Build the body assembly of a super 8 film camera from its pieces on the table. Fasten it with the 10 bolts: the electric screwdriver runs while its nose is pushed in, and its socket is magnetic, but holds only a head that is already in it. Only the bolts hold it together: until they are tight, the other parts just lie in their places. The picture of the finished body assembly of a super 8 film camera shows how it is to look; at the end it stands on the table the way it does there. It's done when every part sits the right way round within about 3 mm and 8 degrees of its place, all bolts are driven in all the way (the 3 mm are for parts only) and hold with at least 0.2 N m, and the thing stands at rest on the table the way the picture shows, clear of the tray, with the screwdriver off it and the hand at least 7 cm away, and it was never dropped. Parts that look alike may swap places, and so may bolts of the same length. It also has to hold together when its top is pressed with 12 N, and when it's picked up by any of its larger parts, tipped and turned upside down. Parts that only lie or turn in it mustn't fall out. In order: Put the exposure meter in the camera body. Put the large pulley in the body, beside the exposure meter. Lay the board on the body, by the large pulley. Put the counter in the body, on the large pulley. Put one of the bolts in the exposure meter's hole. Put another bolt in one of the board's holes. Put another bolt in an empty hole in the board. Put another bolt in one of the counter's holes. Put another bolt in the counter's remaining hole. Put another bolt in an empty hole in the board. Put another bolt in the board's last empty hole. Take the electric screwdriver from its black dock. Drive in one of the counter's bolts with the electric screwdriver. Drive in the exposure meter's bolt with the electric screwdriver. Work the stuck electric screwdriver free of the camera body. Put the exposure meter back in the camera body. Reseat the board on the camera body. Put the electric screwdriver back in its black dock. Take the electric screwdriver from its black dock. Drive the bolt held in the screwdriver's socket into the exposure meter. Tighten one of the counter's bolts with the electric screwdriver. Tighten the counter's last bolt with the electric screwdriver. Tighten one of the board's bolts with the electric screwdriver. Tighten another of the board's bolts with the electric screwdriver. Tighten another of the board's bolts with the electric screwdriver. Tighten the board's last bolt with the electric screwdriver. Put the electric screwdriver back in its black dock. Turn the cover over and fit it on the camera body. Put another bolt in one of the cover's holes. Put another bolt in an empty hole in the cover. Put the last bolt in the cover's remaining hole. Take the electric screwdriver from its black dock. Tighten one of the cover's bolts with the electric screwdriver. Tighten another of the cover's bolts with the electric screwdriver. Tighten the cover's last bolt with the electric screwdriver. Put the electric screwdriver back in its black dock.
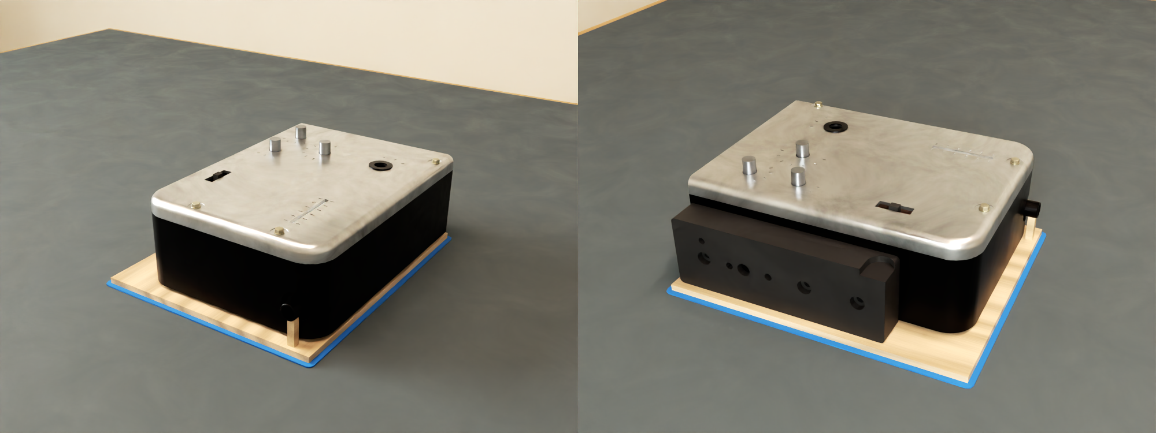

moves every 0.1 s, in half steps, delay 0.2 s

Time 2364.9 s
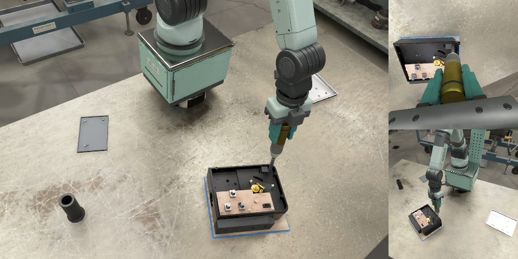C553 R568652359512599488596492528034e529535411

R502500492510498501500
R502498492510500501500
R501498494507500500500
R501498494507500500500
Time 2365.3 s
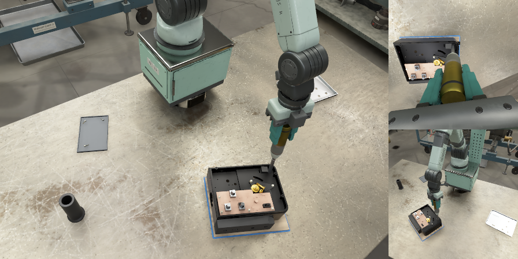C553 R568651357510599491595492529033e529536410

R499498498
R496500505501500497500
R495500508500500496500
R496500505
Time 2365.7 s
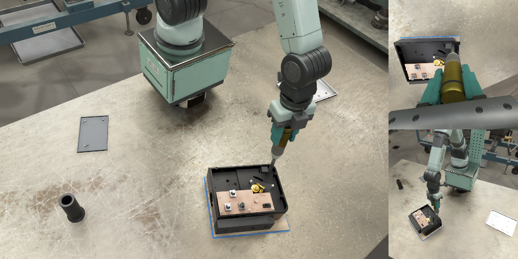C553 R568651357510599491596493528033e529536410

R498498504501498497500
hold
hold
R498500501503500498500
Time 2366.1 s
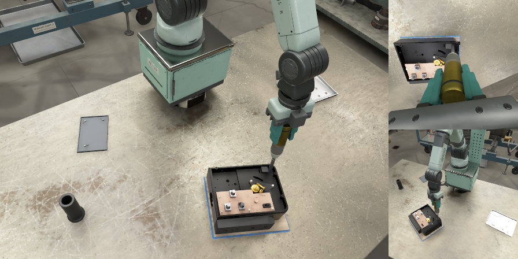C553 R568651358511599490595493529033e529535411

hold
hold
hold
hold
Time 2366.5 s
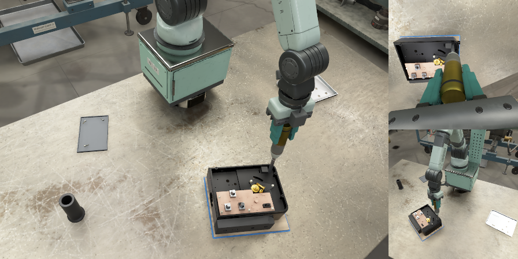C553 R568651358511599490595493529034e529535411

hold
hold
hold
R497500502
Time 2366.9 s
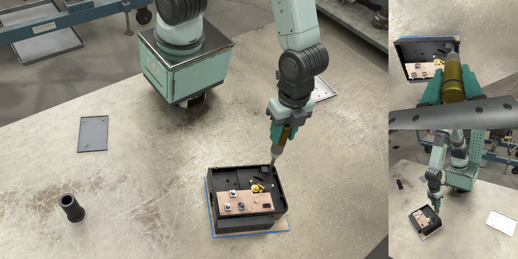C553 R568651358511599490595493529034e529535411

R497500502505500497500
R494500506502500496500
R494502509500500496500
R493502507501500494500
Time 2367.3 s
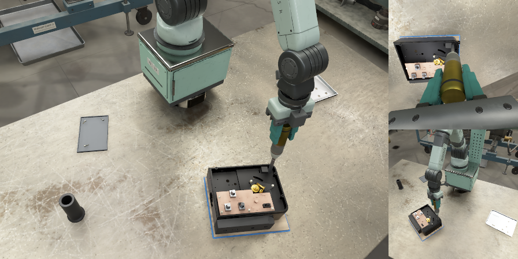C553 R568651358511599489596492529034e529535411

hold
R499500498506498499500
R501500494510498501500
R502498492513500502500
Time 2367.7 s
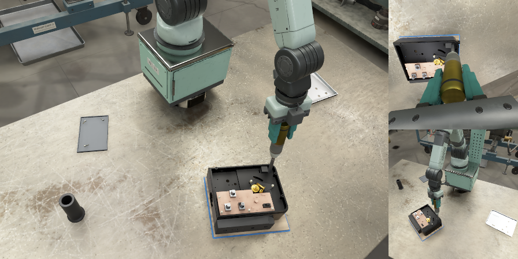C553 R567651358512599488595492529033e528534412

R501498494510500501500
R501500497507500500500
R499500498
R497500502502500496500
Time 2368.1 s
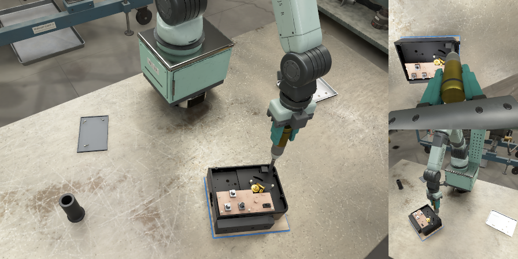C553 R568651357510599492596493529033e529536410

R493500507499500494500
R492500510496500493500
R494500509497500495500
R495500508
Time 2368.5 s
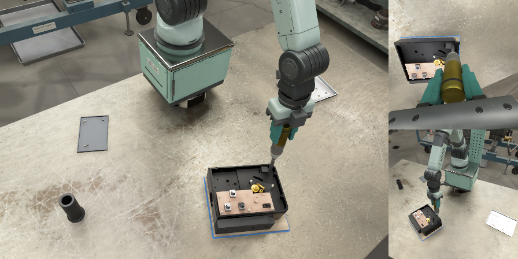C553 R568651358511599491595492529033e528535410

hold
R499500498506498499500
R500500493509498499500
R502500492510500501500
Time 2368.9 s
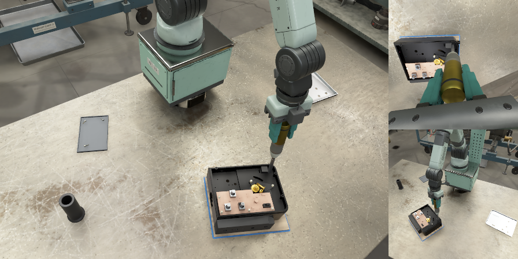C553 R568650358512599489595492529033e528534411

R502498492507500500500
R500498493509500499500
hold
R495498503502500496500
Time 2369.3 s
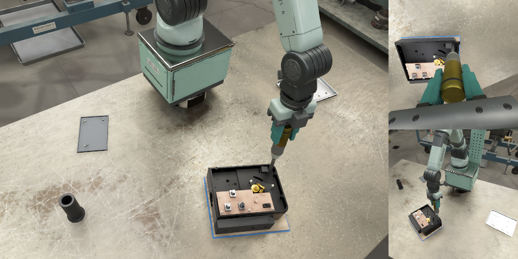C553 R568650357510599493596493528033e529536409

R494500509497500495500
R492500510496500493500
R494500509495500496500
R495500508497500495500
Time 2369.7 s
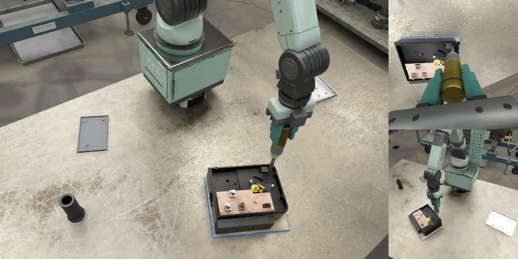C553 R568650358511599491596492528033e528535410

hold
R499500498506498499500
R502498492507498500500
R502498492510500501500
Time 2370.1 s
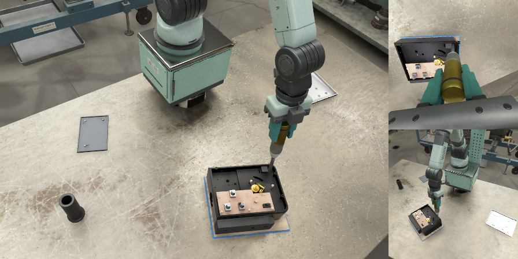C553 R567650358512599489595492529033e528534412

R502500492510500501500
R500500496
hold
R495498503502500496500
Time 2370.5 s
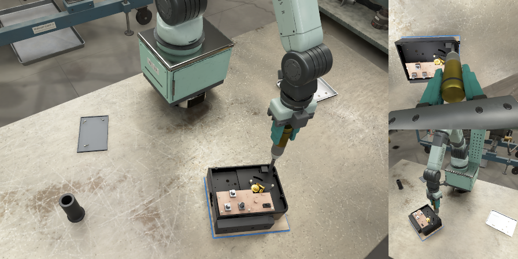C553 R568650357510599493596493529034e529536410

R493500507500500496500
R494500506501500494500
hold
hold
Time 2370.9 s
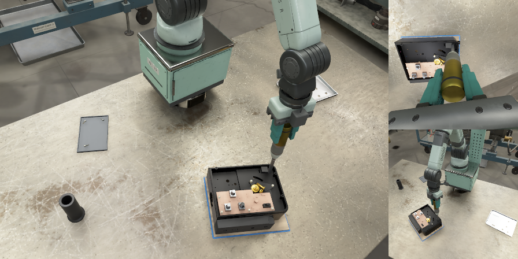C553 R568650357511599490596492529033e528535411

R497500502
hold
hold
hold
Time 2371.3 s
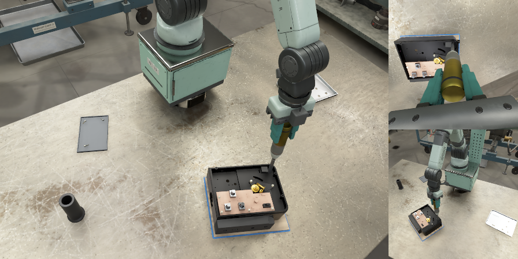C553 R568650357511599489596492528034e528534411

R498500504
hold
hold
R497502502
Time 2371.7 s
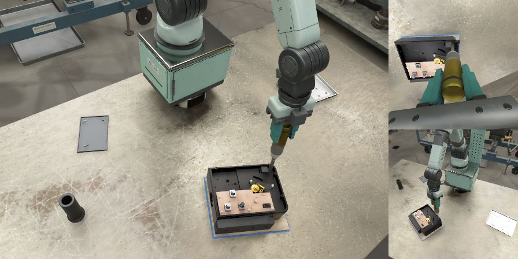C553 R568649357511599489596492528034e528534411

R498500501
R499500503503498498500
R500500504503498501500
R499500503500500500500
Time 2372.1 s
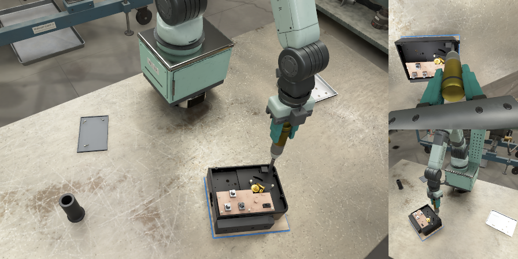C553 R568649357511599490596492528033e528534411

R501500502
R500498500500500500500
hold
hold
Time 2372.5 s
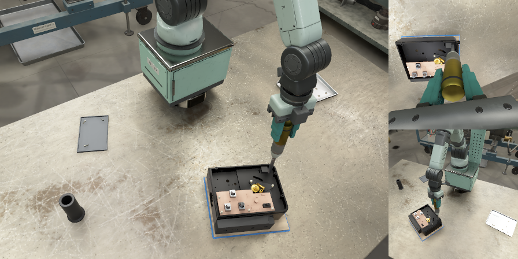C553 R568649358510599490596494529033e529534412

hold
hold
hold
hold
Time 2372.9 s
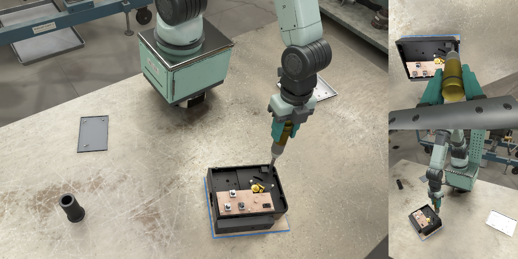C553 R569649358509599488596495529033e529534413

hold
hold
R498500501506500501500
R501500502504500502500
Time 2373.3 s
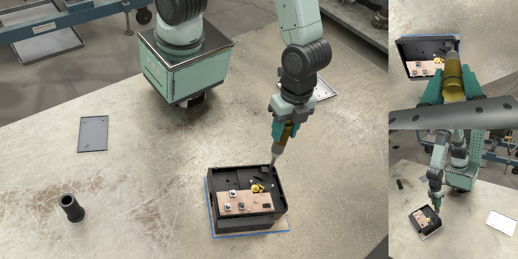C553 R569649358510599488596494529034e529534413

R499500503
R499500503
hold
R498500504506498501500
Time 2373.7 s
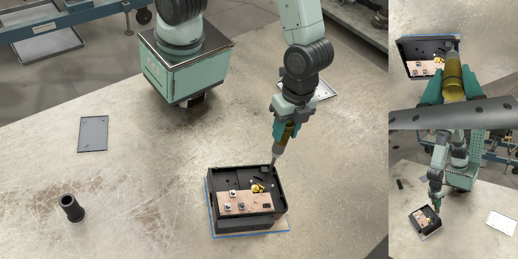C553 R569649358508599487596495528034e530534413

hold
hold
hold
hold
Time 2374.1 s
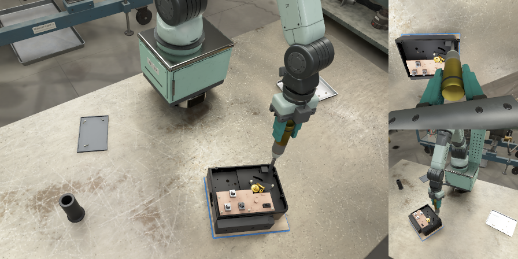C553 R569649358508599487596496529034e530534413

hold
R497502502504500500514
R497502502504500500508
hold
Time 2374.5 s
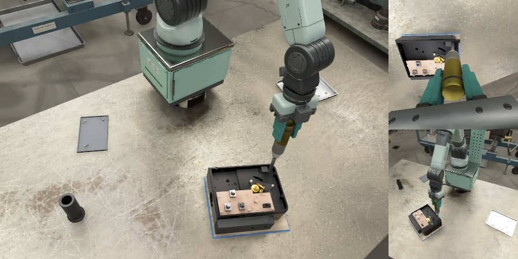C553 R569649358508599487596496529039e530534413

hold
R500500500503500501500
hold
hold
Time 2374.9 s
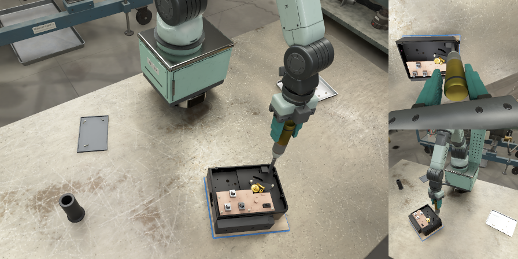C553 R569649358508599489596495529042e530534413

hold
hold
hold
hold
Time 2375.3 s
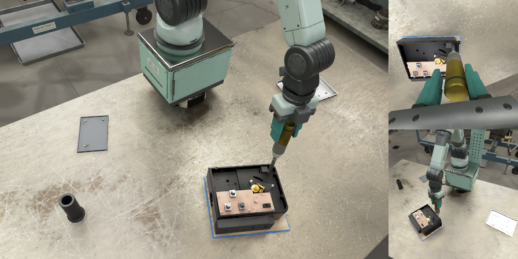C553 R569649358508599489596496529042e530535413

hold
hold
hold
hold
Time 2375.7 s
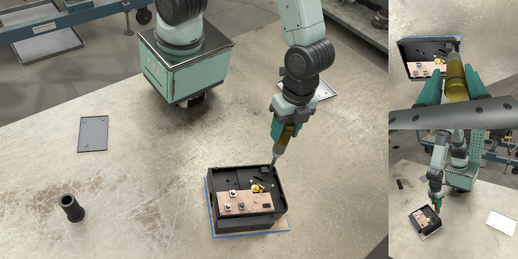C553 R569649358508599489596496529042e530535413

hold
hold
hold
hold
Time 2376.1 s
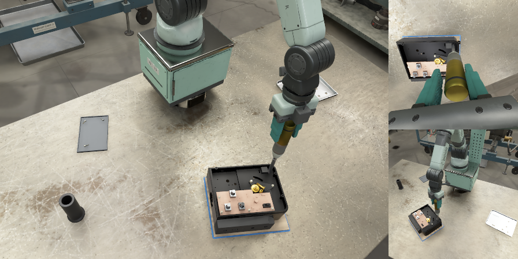C553 R569649358508599489596496529042e530535413

hold
hold
hold
hold
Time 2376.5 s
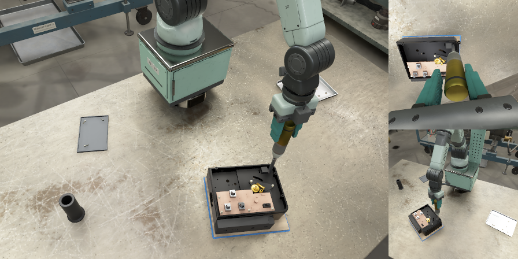C553 R569649358508599489596496529042e530535413

hold
hold
hold
hold
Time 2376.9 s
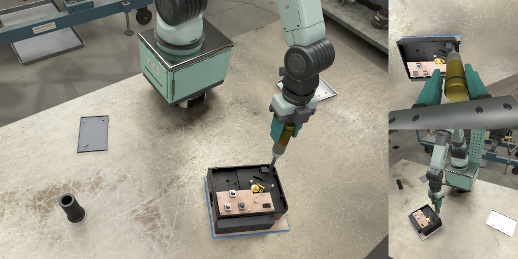C553 R569649358508599489596496529042e530535413

hold
hold
hold
hold
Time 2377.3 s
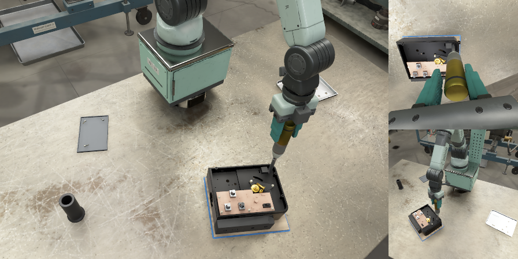C553 R569649358508599489596496529042e530535413

hold
hold
hold
hold
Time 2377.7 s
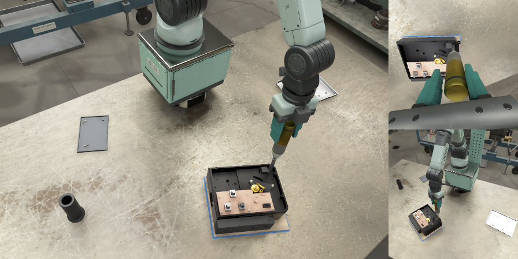C553 R569649358508599489596496529042e530535413

hold
hold
hold
hold
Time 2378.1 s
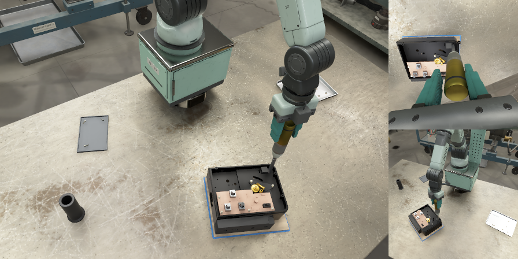C553 R569649358508599489596496529042e530535413

hold
hold
hold
hold
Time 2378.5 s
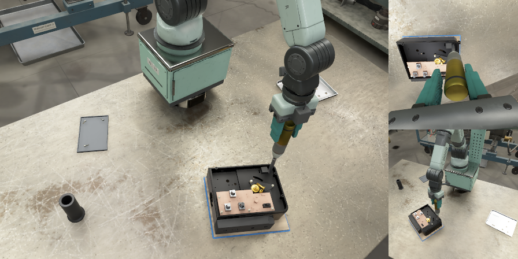C553 R569649358508599489596496529042e530535413

hold
hold
hold
hold
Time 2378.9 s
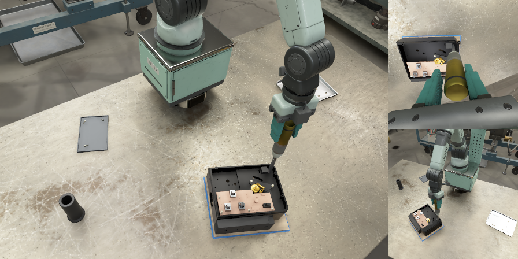C553 R569649358508599489596496529042e530535413

hold
hold
hold
hold
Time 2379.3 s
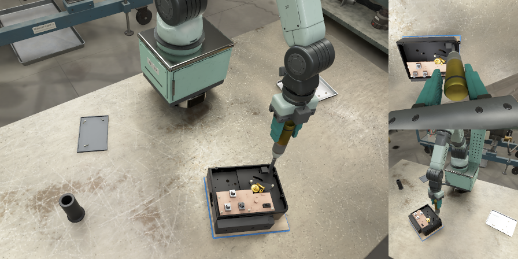C553 R569649358508599489596496529042e530535413

hold
hold
hold
hold
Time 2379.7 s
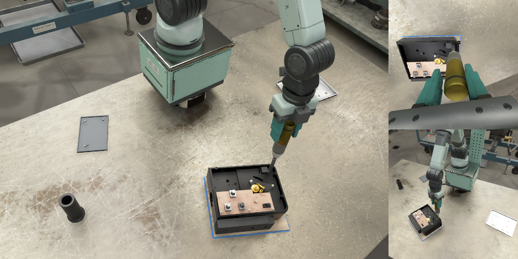C553 R569649358508599489596496529042e530535413

hold
hold
hold
hold
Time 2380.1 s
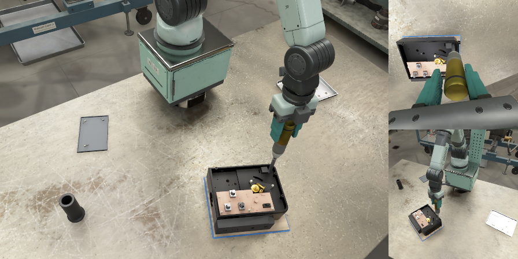C553 R569649358508599489596496529042e530535413

hold
hold
hold
hold
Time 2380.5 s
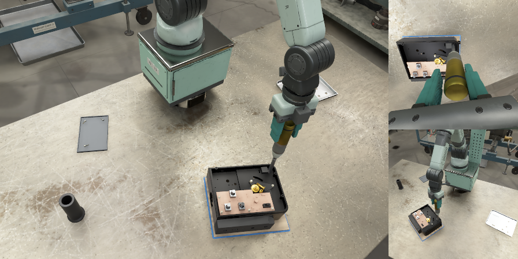C553 R569649358508599489596496529042e530535413

hold
hold
hold
hold
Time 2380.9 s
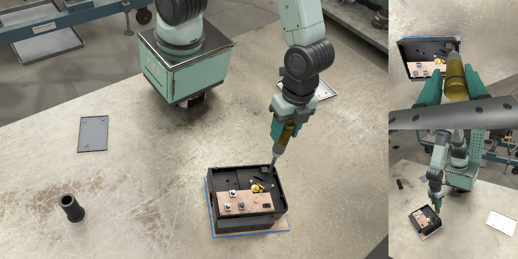C553 R569649358508599489596496529042e530535413

hold
hold
hold
hold
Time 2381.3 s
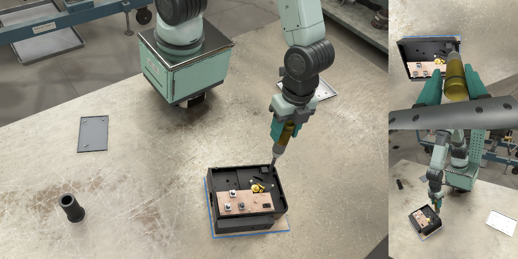C553 R569649358508599489596496529042e530535413

hold
hold
hold
hold
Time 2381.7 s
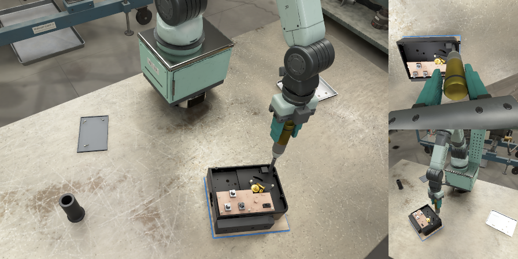C553 R569649358508599489596496529042e530535413

hold
hold
hold
hold
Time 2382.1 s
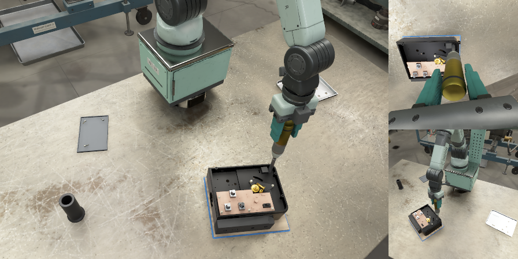C553 R569649358508599489596496529042e530535413

hold
hold
hold
hold
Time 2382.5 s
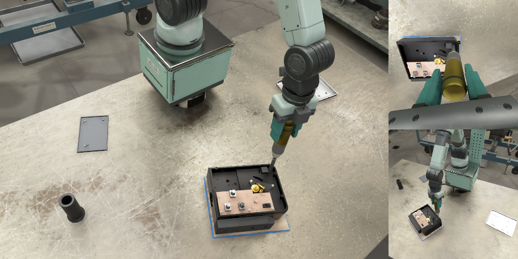C553 R569649358508599489596496529042e530535413

hold
hold
hold
hold
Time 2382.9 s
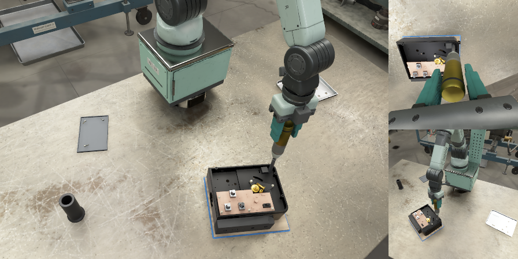C553 R569649358508599489596496529042e530535413

hold
hold
hold
hold
